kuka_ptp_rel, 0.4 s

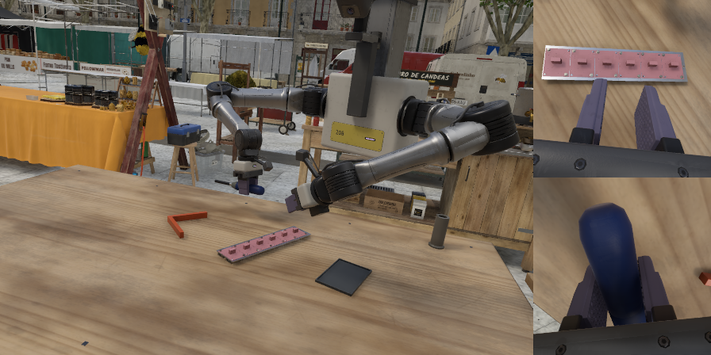R joints 89 52 -113 127 -105 64 -21, 397 -199 93, 3 13 -99, 99 13 5, 31. L joints 99 41 -122 93 -19 45 -94, 529 124 175, -15 -80 -58, -98 18 0, 30. Torso joints 290. Base. Camera 1240 689 501, -69 -66 -28, -71 70 9

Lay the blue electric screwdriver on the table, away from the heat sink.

R: PTP_REL {A1 -3.85, A2 -2.63, A3 -5.20, A4 -4.71, A5 -5.64, A6 -2.96, A7 -0.39}
R: GRIP(0.2)
L: PTP_REL {A1 0.48, A2 -0.33, A3 -0.70, A4 -0.39, A5 1.29, A6 0.34, A7 -0.88}
SET_torso({t1 -1.2})
